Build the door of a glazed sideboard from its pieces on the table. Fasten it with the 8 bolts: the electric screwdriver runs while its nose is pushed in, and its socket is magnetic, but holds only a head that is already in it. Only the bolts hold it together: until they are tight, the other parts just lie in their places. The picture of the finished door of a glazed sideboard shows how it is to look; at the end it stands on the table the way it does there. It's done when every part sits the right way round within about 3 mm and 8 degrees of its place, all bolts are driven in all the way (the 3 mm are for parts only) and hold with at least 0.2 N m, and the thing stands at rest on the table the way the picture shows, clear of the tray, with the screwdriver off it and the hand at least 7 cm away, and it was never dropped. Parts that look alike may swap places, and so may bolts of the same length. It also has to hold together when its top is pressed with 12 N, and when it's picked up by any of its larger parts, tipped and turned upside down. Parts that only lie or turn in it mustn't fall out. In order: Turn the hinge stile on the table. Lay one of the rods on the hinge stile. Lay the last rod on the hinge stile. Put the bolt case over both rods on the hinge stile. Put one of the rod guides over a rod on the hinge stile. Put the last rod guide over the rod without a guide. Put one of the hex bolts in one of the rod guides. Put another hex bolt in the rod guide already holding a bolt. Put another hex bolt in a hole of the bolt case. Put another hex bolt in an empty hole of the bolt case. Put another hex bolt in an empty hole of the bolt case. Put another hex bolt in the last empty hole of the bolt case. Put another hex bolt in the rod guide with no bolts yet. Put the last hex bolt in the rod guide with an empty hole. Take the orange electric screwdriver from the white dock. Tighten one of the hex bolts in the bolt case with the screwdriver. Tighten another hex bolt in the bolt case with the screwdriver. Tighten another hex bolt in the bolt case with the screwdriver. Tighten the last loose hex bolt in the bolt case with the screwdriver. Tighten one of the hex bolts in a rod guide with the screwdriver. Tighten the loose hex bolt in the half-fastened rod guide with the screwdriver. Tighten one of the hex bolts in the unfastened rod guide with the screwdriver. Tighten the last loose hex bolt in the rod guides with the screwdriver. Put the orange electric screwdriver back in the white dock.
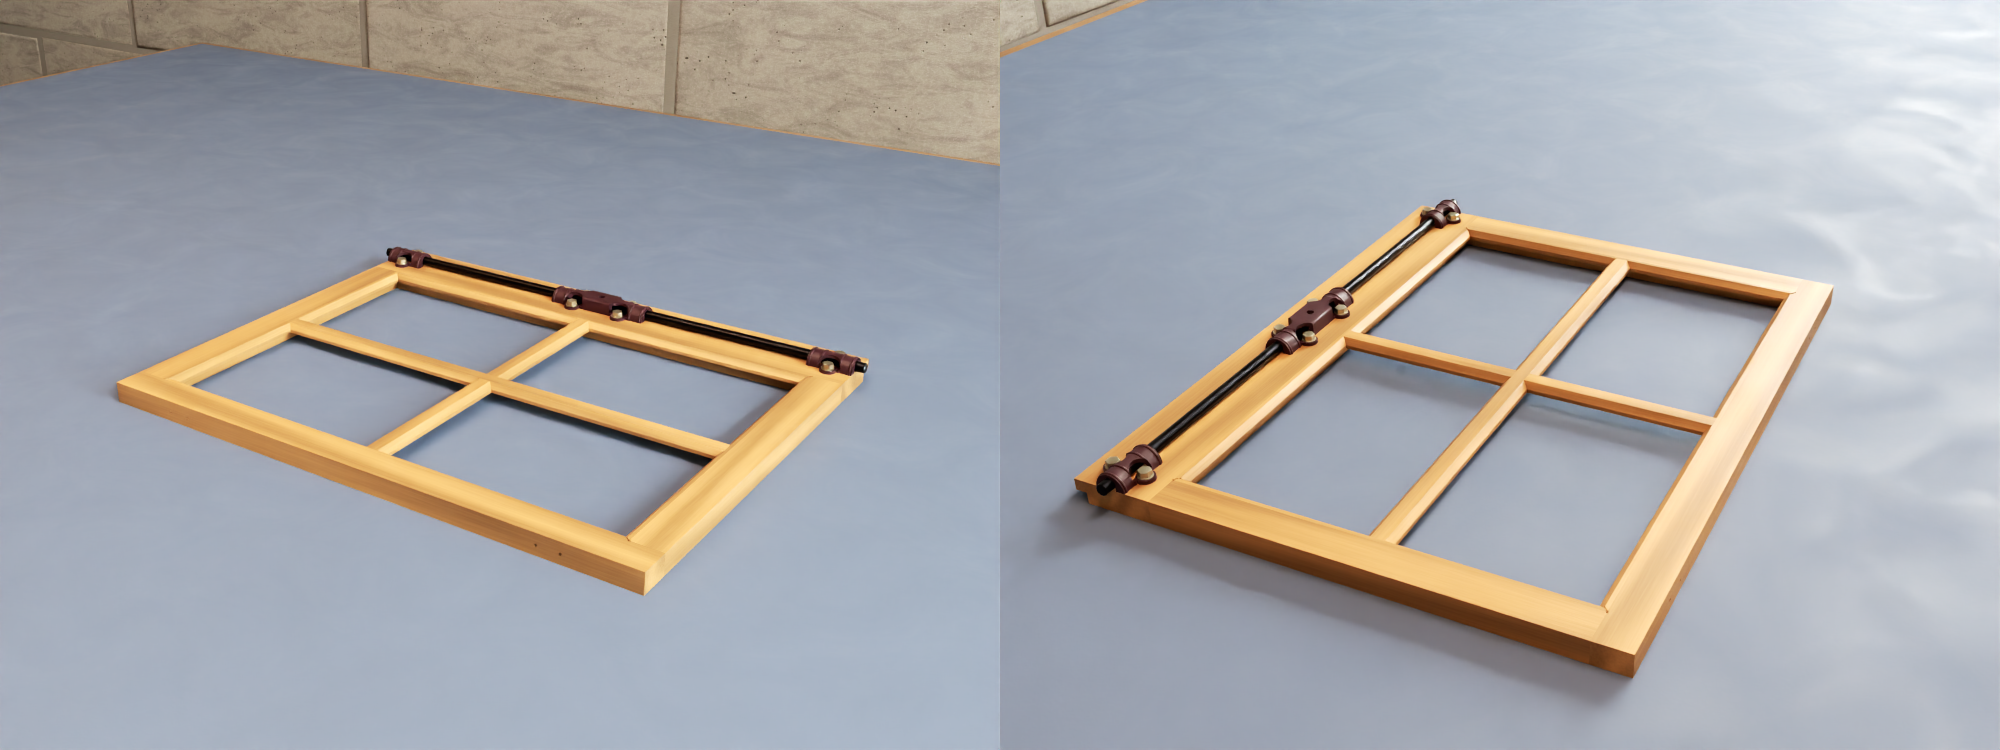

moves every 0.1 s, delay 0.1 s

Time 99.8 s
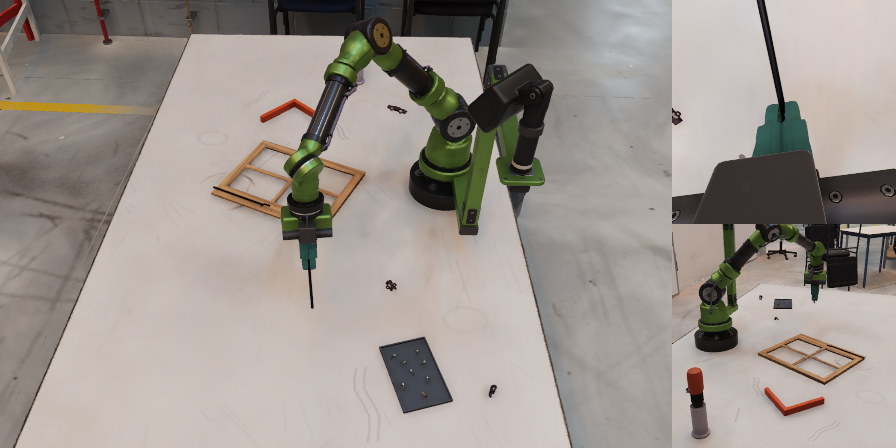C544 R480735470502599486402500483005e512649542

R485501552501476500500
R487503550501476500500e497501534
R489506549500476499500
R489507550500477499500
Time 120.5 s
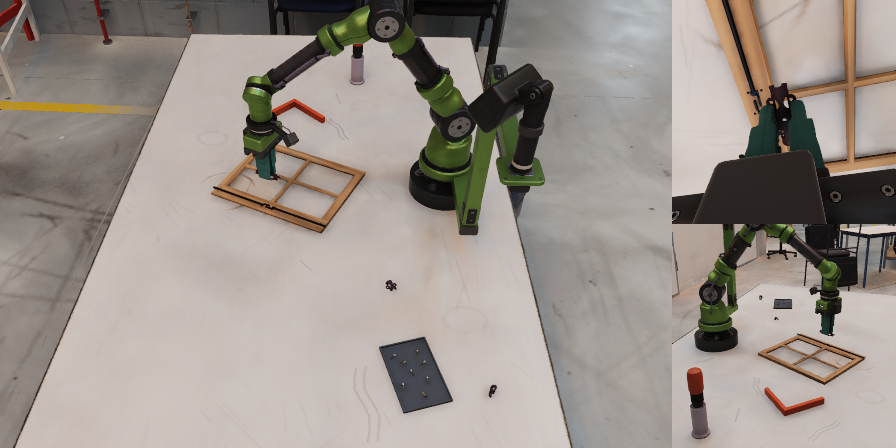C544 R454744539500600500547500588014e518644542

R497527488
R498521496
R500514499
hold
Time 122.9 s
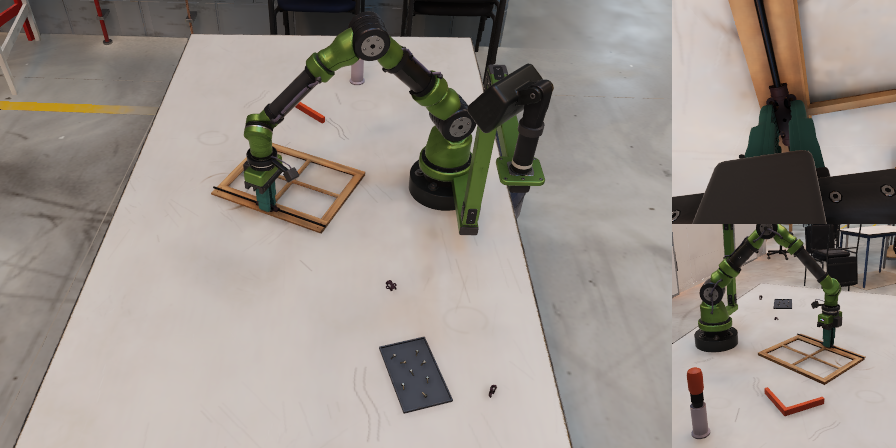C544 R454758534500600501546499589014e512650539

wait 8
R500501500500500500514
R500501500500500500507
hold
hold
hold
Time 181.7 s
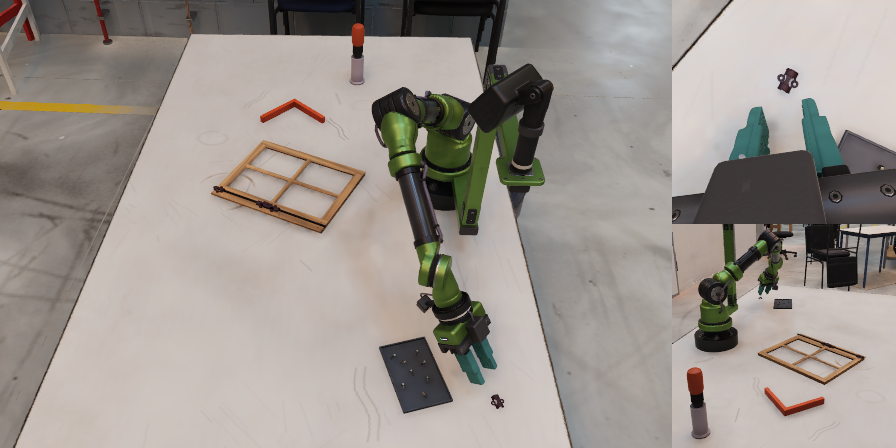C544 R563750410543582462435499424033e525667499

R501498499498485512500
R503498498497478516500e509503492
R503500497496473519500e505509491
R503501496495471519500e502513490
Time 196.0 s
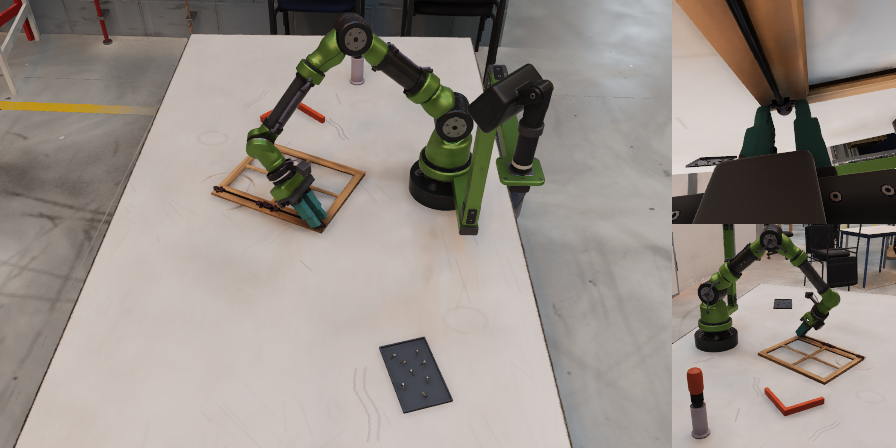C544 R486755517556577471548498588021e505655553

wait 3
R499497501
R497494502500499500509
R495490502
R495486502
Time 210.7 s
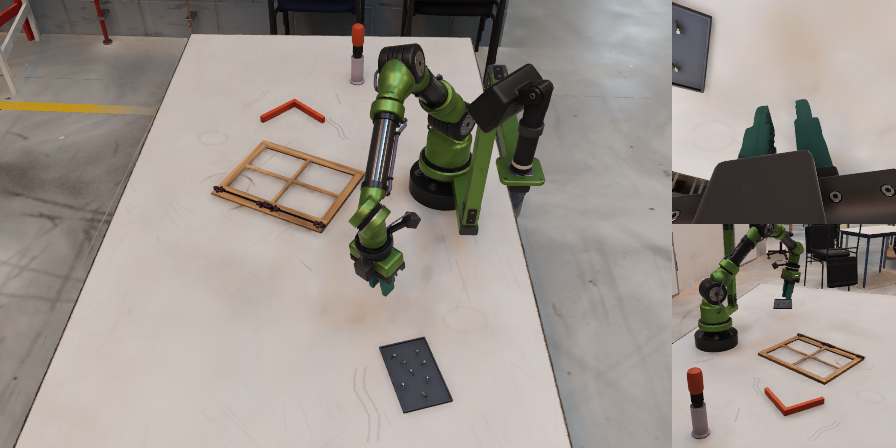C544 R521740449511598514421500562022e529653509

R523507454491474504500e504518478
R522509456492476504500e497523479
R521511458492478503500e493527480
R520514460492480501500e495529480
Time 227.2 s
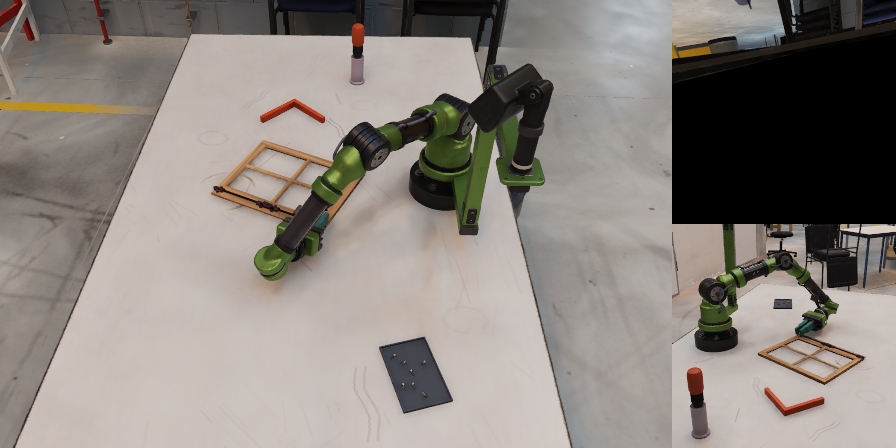C544 R487753521544523587411500546011e511687499

hold
hold
R500496500
R500491500
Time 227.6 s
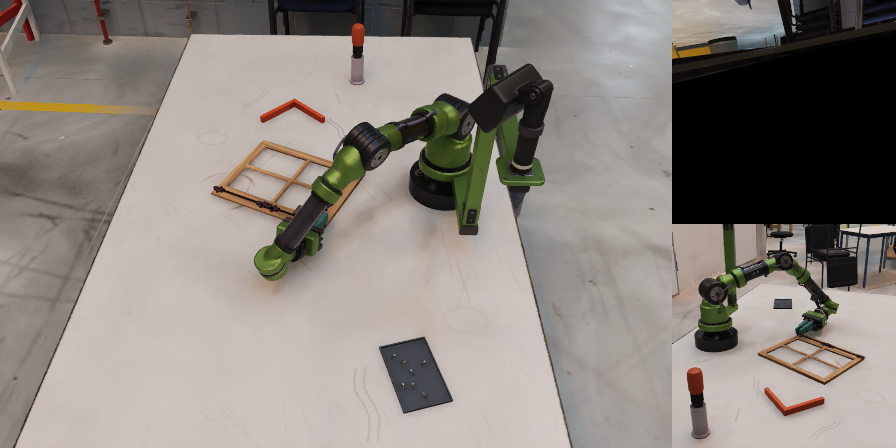C544 R487753521544523587411500546011e511687499

R504489496
R511490490
R516493485
R519496483
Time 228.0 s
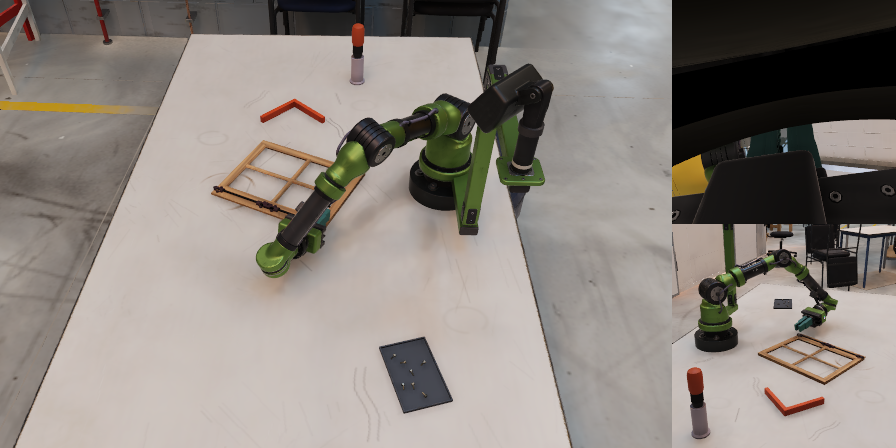C544 R490749518544523587411500545011e514683498

R518498484
R513498488
R508499493
hold
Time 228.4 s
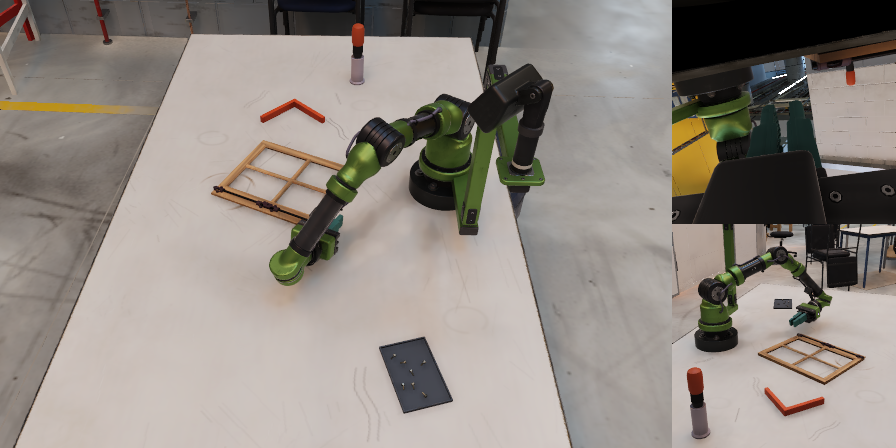C544 R497748512544523587411500545011e518682495

hold
hold
hold
Re503501497
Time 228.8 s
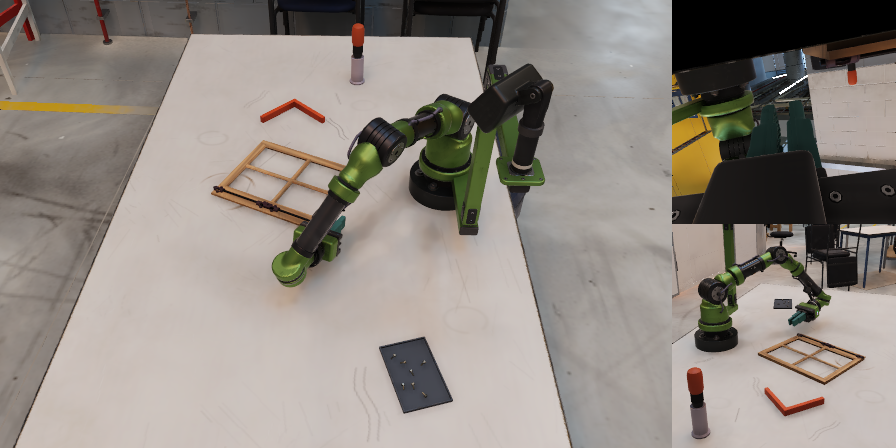C544 R497748512544523587411500546011e518682495

hold
hold
hold
hold
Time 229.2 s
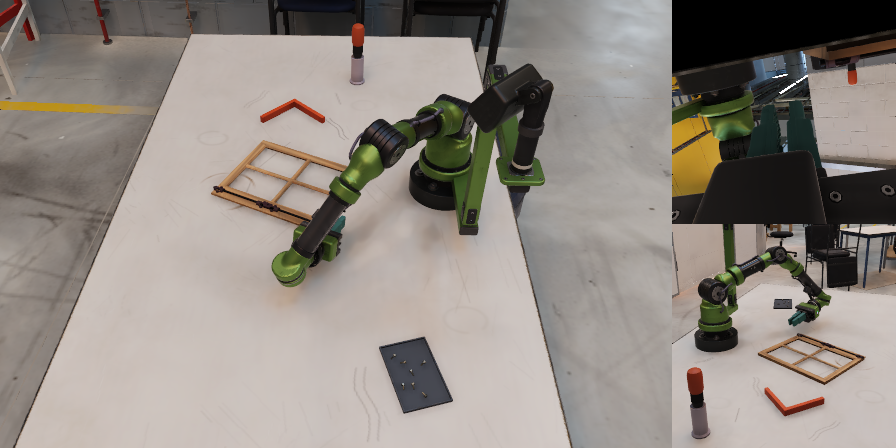C544 R497748512544523587411500546011e519682495

hold
hold
hold
hold
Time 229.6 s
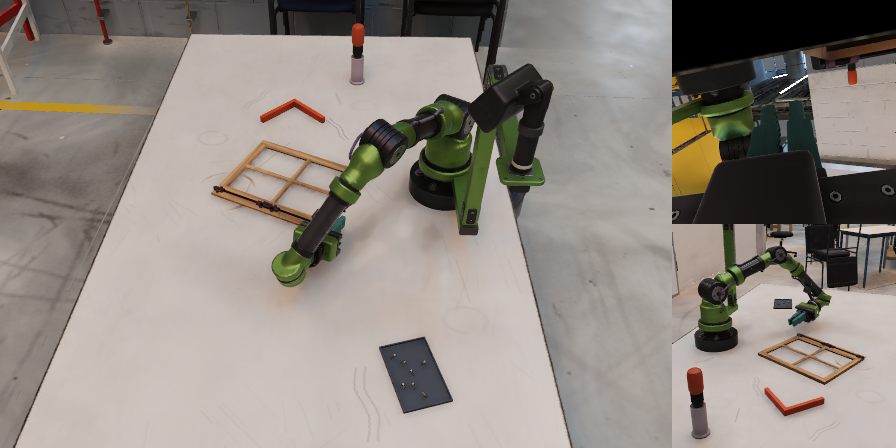C544 R497748512544523587411500546011e519682495

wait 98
R500500500500500500511
R501496499499500501500
R502491496498500503500e498487507
R506489484494499510500e500477512
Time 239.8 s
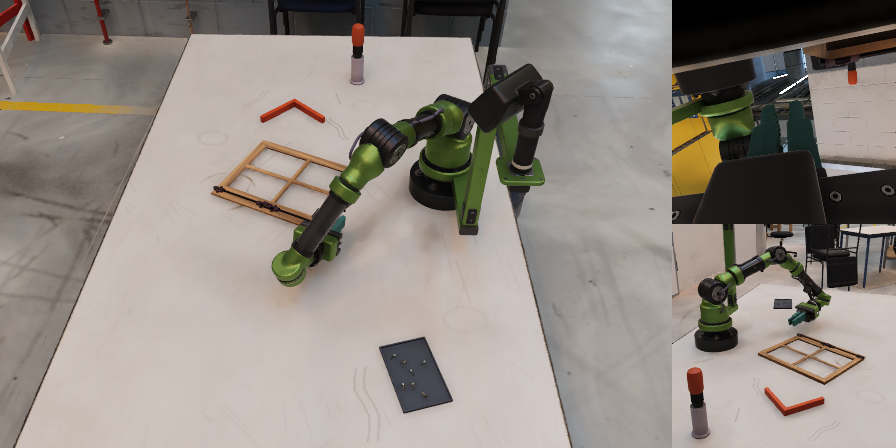C544 R498747511544524586411499546011e519679496

R511489471489499518500e505469514
R515491461484500524500e511464514
R517492456481502527500e514463517
R517494454479504529500e514465519
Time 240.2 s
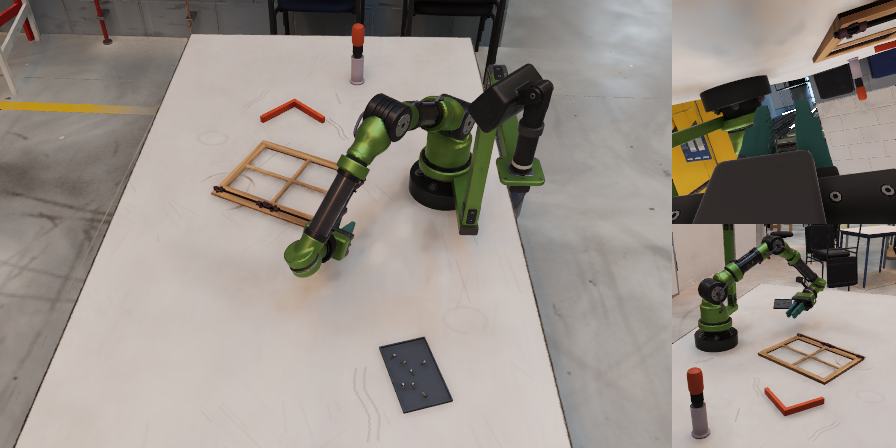C544 R503742498533551580413482547022e523665502

R516497454477506529500e514468519
R518498454475509527500
R519497453474512524500e517473519
R521498451474515521500
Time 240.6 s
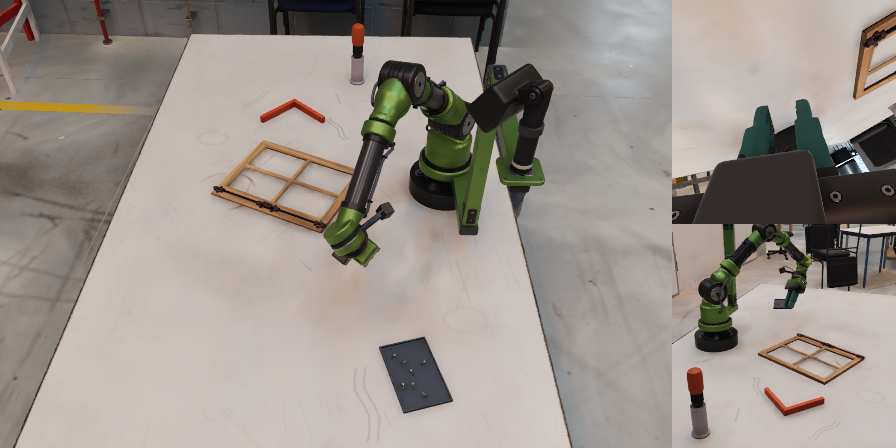C544 R510741478511584553430469564022e530652510

R521500448474518518500e512485511
R521502445476519513500e505494504
R519503444479519509500
R519505445483518506500e497511488
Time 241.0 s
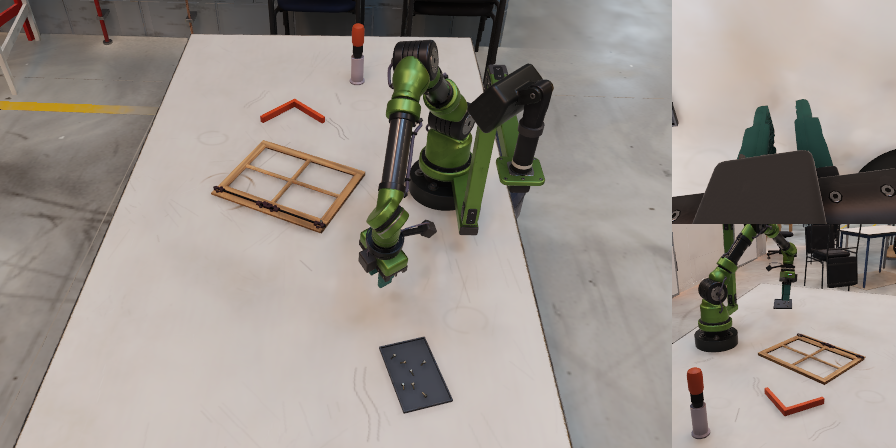C544 R520741455499598519456482588022e534649511

R519507446487517504500e490519483
R517511450490516502500e488526478
R517515454493514502500e490531474
R513520464496511501500e491532476
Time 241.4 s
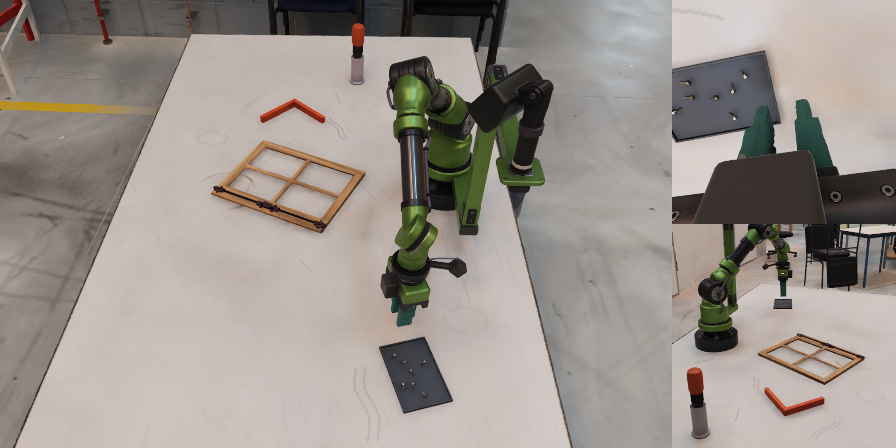C544 R528744432496600502480497598022e530659502

R508524476498508501500e491530482
R502523488499505501500
R500519496499503501500
R499511499
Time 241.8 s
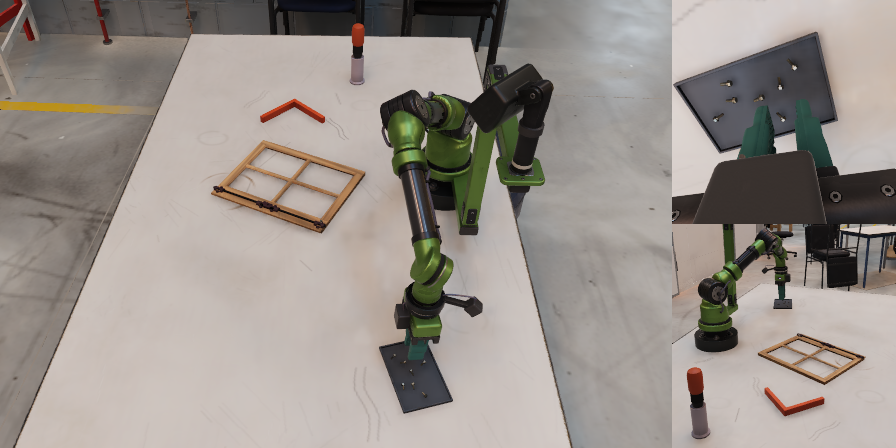C544 R532753423495600499490500600022e528668496

R500505500500500500500
hold
hold
hold
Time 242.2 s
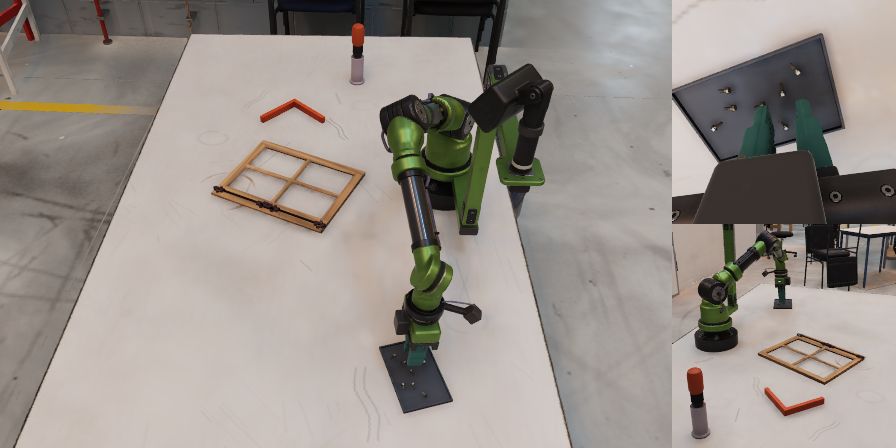C544 R532755423495600499491500600022e528669495

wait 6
R499500500500500500489
R499504500
R499508500500501500500
R499509501
R499507501
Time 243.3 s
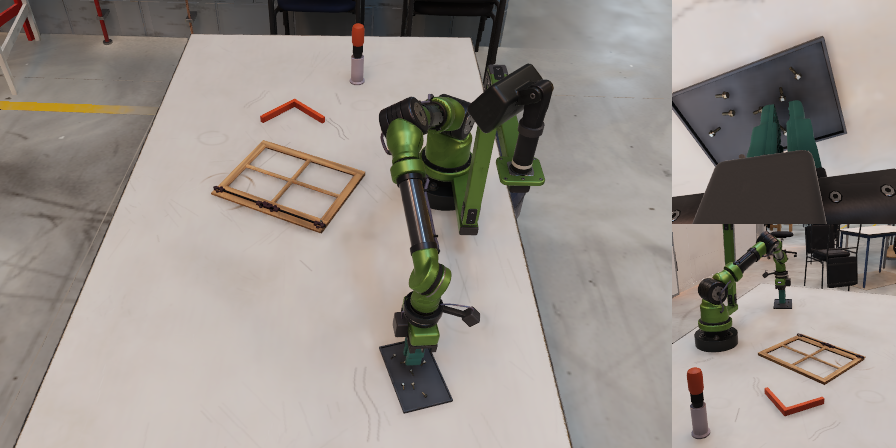C544 R531758423495600499491500600011e527670495

R500506500
R500506500
R500504500
R500501500501500500489
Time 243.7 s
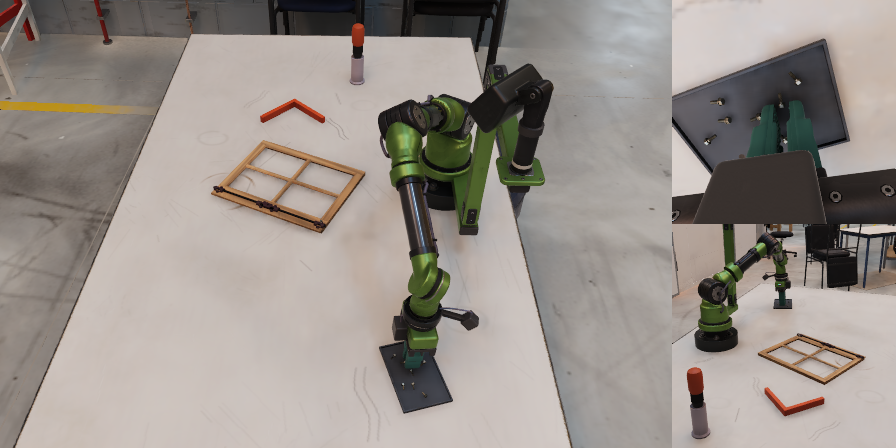C544 R531760423495600499492500600011e527671495

hold
hold
hold
hold
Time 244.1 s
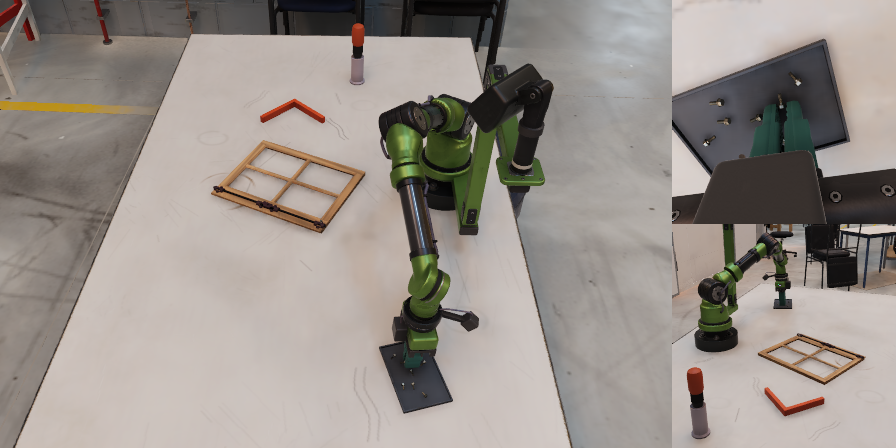C544 R531760423495600500492499600007e527671494

hold
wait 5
Re520488496
hold
hold
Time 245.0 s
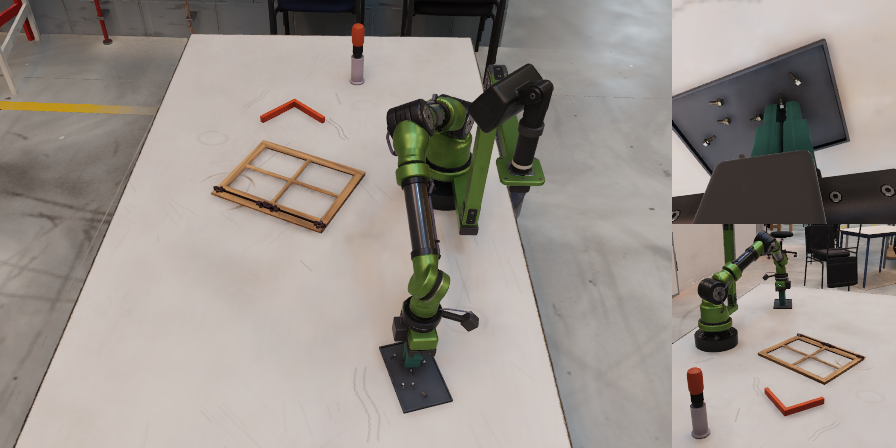C544 R531760423495600500492500600006e532668493

hold
hold
R500497500
R501490501e496497504
R499480504502499501500e493495508
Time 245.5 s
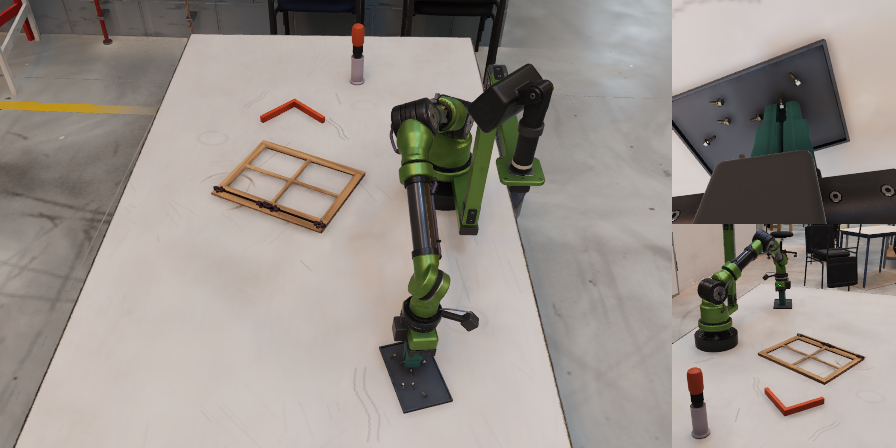C544 R531759423495600500492500600006e532668494

R493471510505496502500e492493509
R486470521509493503500e491492511
R479476534513491503500
R475483543517489502500
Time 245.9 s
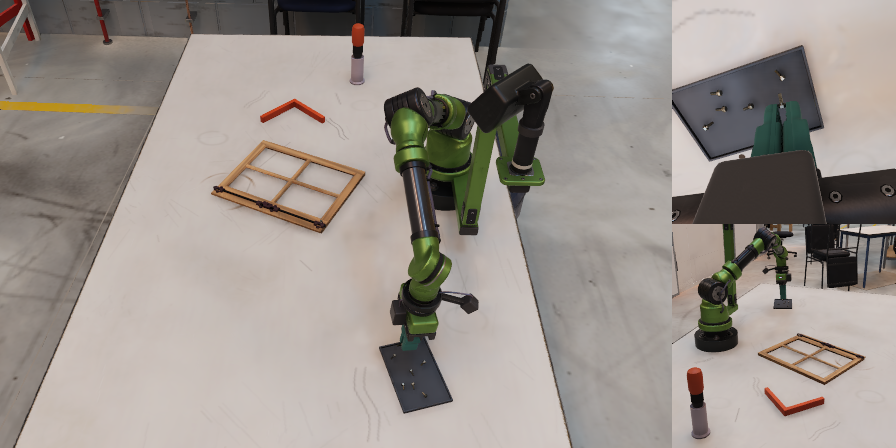C544 R527747430491599509484490598006e528664499

R473488548519488500500
R473492550521488497500
R472494550522488495500
R473496550523488491500e490503505
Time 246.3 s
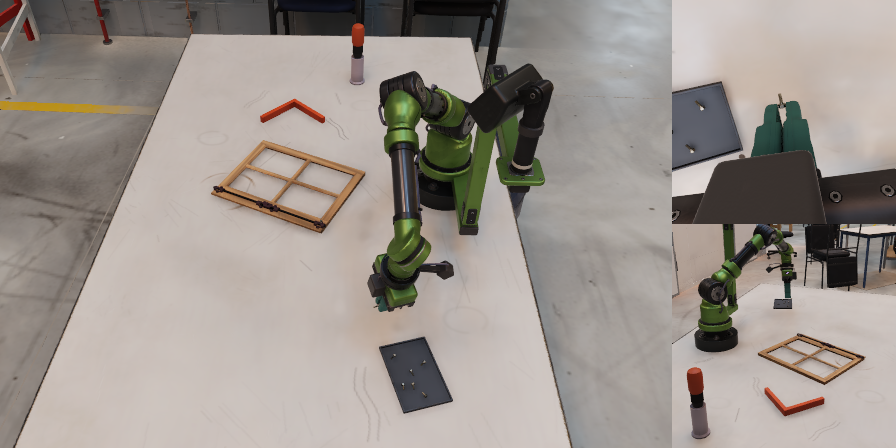C544 R516742450489593534467464587006e526660503

R473498549523488487500
R473501547523489484500
R474502547522490482500
R474502547520492479500
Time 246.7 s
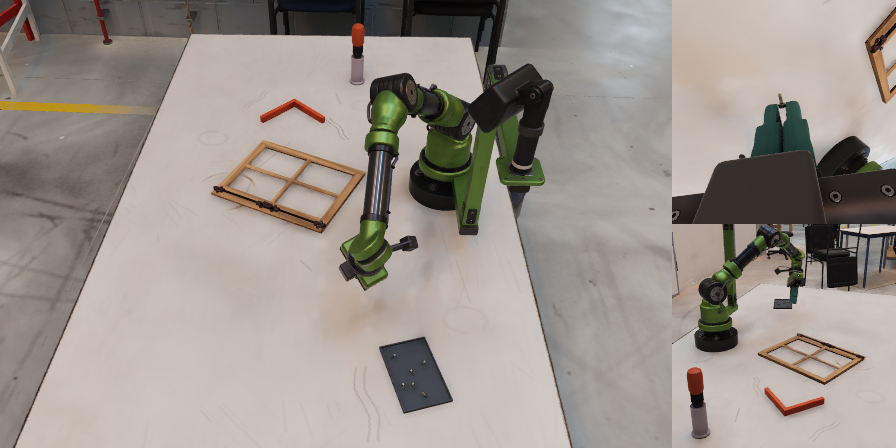C544 R504742471498579561444448565006e521663504

R473501546517494477500
R474502546515496475500
R476503547513497474500
R476504546511498474500
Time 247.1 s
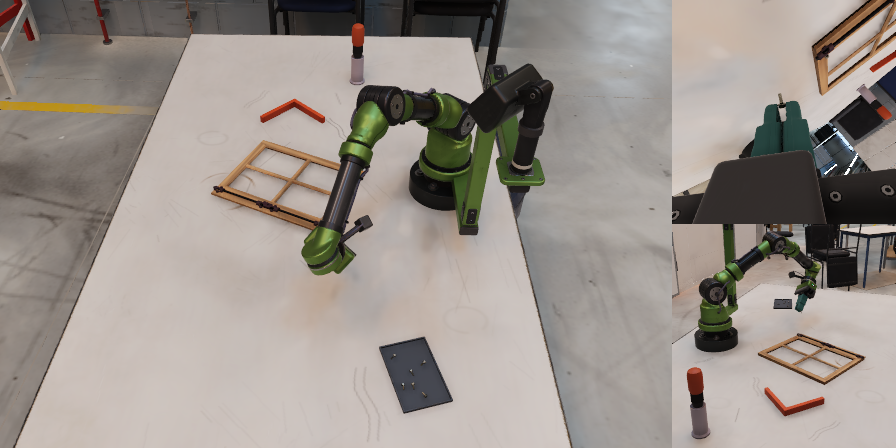C544 R493742492517559579423458548006e514670505

R475504542509499475500
R475505541507500477500
R476507540505501479500
R479508537503501482500
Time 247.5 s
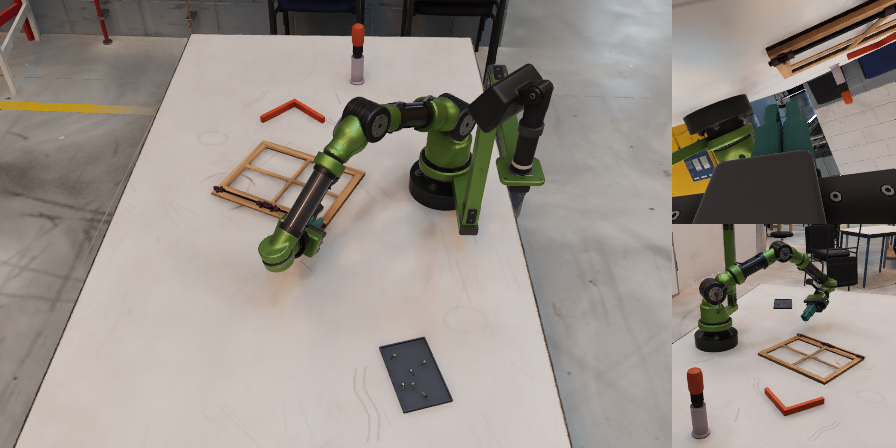C544 R482744510535540585412483544006e508679506

R484507531502501486500
R489507522501501490500
R494509512501501494500
R497508505
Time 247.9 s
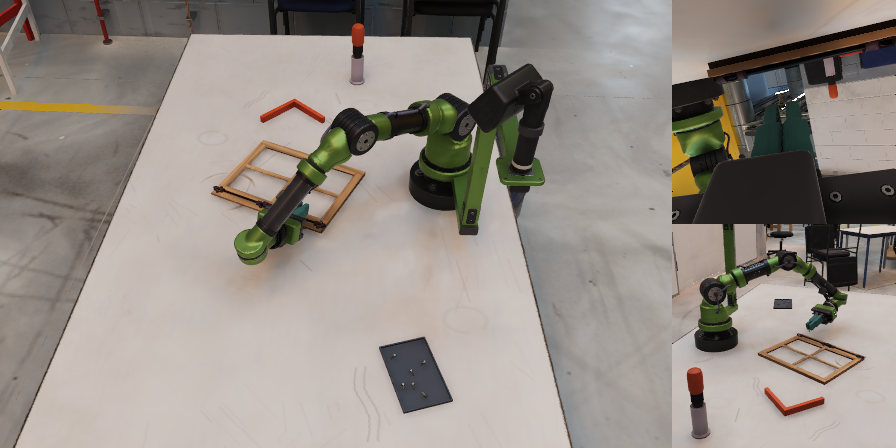C544 R476748522544530585411499546006e504686507

R499504501
hold
hold
hold
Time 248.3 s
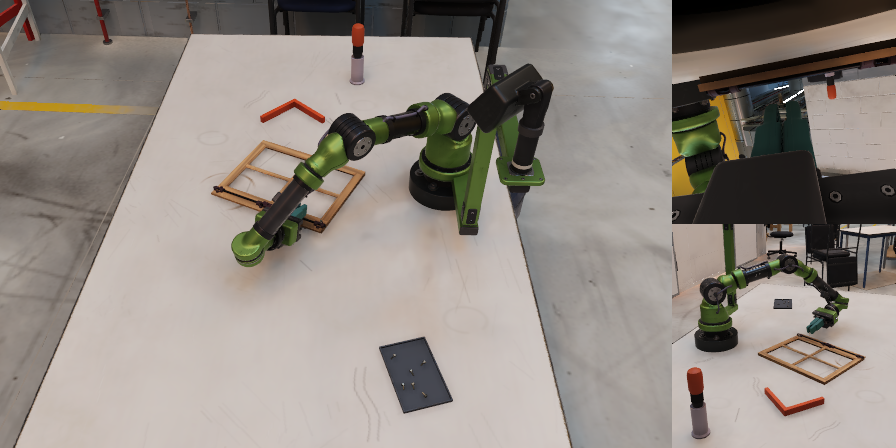C544 R476749523544529585411499546006e504687507

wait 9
R503500498
R508501496
R513501492
R518501489
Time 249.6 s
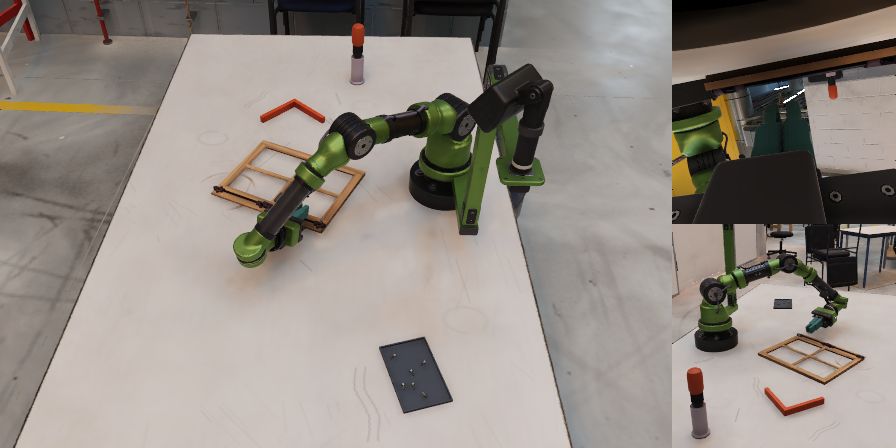C544 R478750522544529585411499546006e505686507

R518502489
R515502491500500499500
R509504494
R504505498
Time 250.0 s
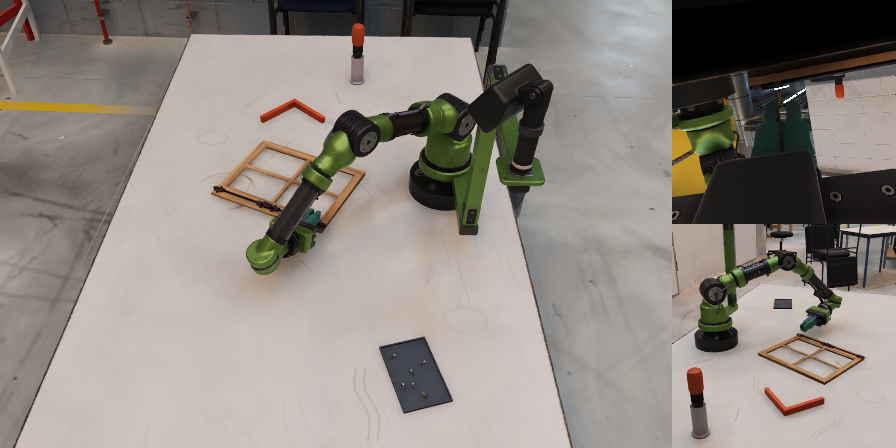C544 R485750517544529585411500546006e506684505

R501504500
R500502500
hold
hold
